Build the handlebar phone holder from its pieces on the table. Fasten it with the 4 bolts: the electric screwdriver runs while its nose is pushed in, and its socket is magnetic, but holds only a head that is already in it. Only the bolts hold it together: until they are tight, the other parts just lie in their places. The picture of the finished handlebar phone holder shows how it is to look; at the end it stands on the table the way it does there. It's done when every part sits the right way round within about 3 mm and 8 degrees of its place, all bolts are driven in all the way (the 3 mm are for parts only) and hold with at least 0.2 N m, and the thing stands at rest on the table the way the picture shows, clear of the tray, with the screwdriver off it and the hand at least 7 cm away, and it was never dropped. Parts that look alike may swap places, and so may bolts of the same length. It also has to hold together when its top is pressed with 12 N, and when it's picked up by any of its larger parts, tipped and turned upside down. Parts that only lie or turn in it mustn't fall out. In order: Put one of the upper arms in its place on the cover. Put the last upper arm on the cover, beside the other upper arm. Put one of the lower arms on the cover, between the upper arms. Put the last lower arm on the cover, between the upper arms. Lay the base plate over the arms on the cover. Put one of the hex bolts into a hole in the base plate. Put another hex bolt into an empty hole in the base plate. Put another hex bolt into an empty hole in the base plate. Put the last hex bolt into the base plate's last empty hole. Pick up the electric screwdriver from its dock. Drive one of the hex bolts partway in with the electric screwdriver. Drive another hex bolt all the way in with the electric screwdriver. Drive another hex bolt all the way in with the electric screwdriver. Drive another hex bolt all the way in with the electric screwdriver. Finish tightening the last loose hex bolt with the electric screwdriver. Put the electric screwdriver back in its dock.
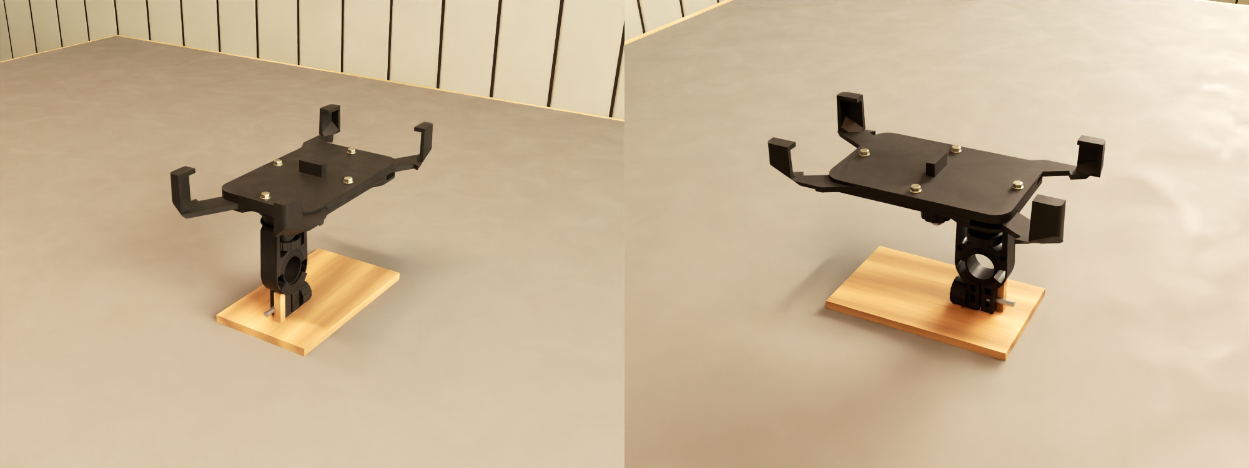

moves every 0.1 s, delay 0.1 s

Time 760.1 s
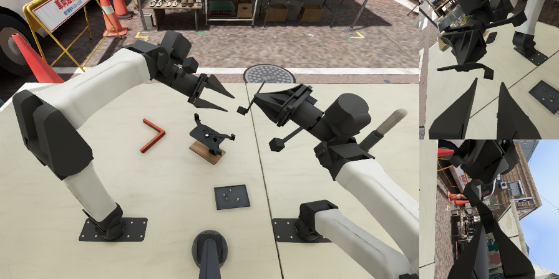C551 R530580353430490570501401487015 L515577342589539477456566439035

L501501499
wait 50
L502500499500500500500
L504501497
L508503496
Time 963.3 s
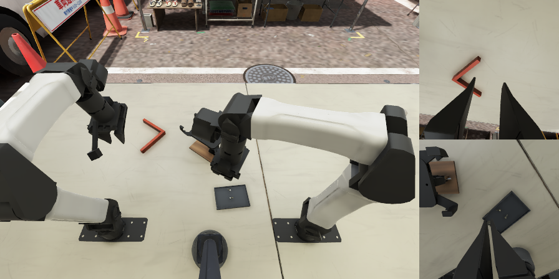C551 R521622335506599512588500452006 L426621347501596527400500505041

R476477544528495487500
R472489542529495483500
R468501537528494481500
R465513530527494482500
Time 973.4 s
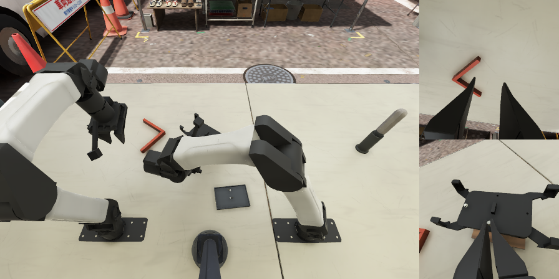C551 R496630361529555579594496467006 L426621347501596527400500505041

R501506502
R501505502
R501505502
R502506502
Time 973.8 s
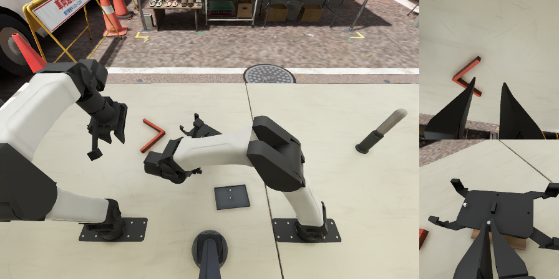C551 R496631361529554579594496467006 L426621347501596527400500505041

hold
hold
R501503501
hold
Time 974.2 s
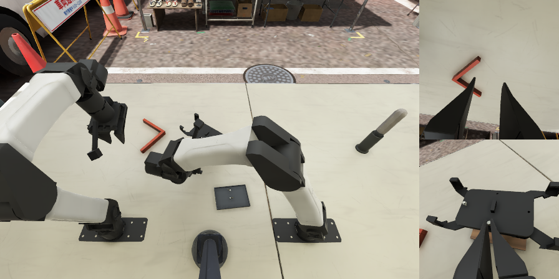C551 R496631361529554579595496468006 L426621347501596527400500505041

hold
hold
hold
hold
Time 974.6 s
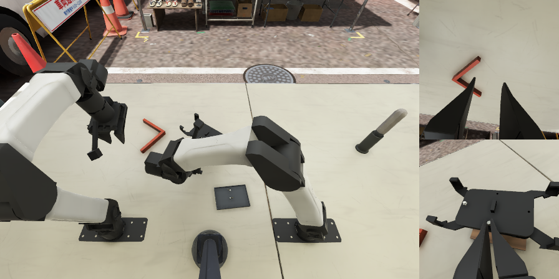C551 R496631361529554579594496467006 L426621347501596527400500505041

hold
hold
hold
hold
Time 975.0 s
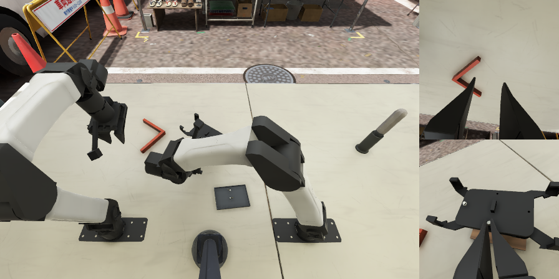C551 R496631361529554579594496467006 L426621347501596527400500505041

hold
hold
hold
hold
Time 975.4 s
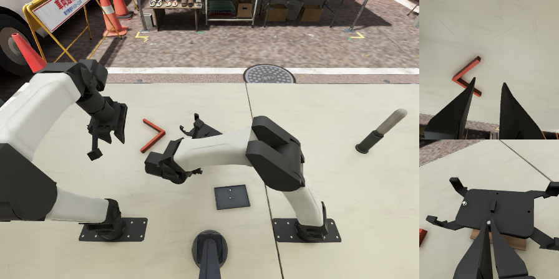C551 R496631361529554579594496467006 L426621347501596527400500505041

hold
hold
hold
hold
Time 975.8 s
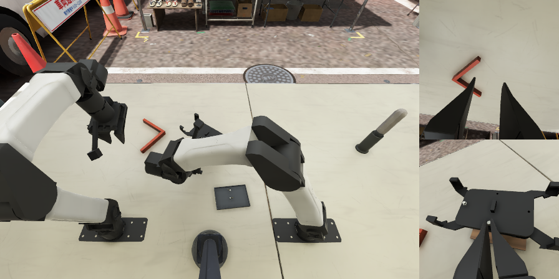C551 R496631361529554579594496467006 L426621347501596527400500505041

hold
hold
hold
hold
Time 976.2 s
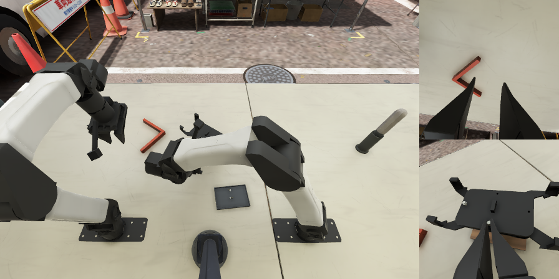C551 R496631361529554579594496467006 L426621347501596527400500505041

hold
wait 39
R501503501500501499515
R501503501500501499507
hold
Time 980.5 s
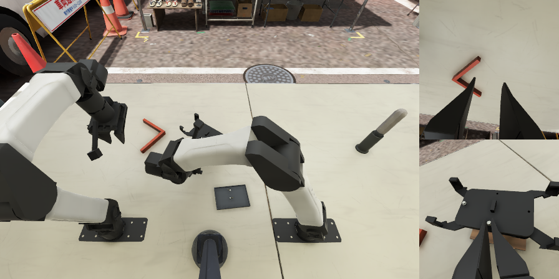C551 R496632361530554579594496467013 L426621347501596527400500505041

hold
hold
hold
hold
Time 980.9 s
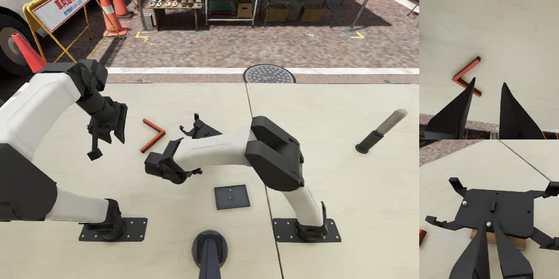C551 R496632361530554579594496467013 L426621347501596527400500505041

hold
hold
hold
hold
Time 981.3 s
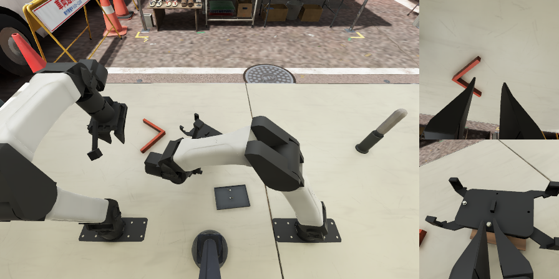C551 R496632361530554579594496467013 L426621347501596527400500505041

hold
hold
hold
hold
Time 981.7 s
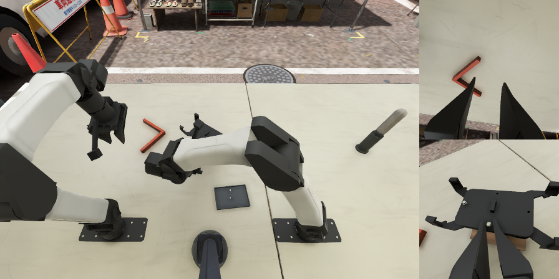C551 R496632361530554579594496467013 L426621347501596527400500505041

hold
hold
hold
hold
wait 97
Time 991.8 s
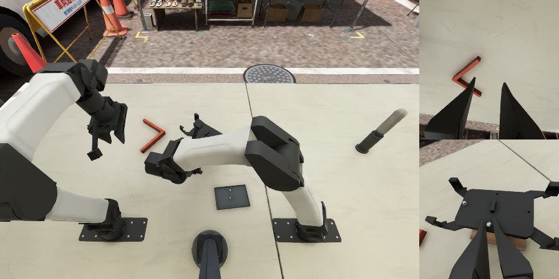C551 R496632361530554579594496467013 L426621347501596528400500505041

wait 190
R500502501
R500497500500500500500
R501491499500500501500
R505485499500503505500
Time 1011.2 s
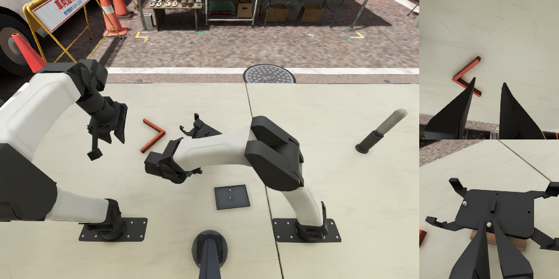C551 R496631361530554579594496467013 L426621347501596528400500505041

R508478499499505510500
R514476495498509518500
R521477492497514524500
R526480488497518529500
